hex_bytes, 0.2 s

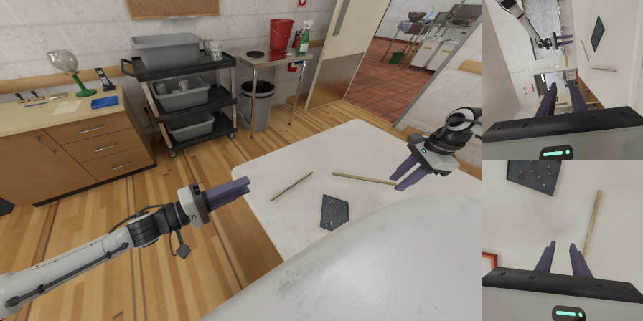R 571 477 349, 0 100 -1, 24 1 97, 36. L 10 374 263, 88 1 47, 0 100 -1, 30. Base. Head -28 46. Camera 591, 0 72 69, 100 0 0

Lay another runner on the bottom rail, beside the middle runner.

800800800800800800B71800800800800800800C3C904800802800800
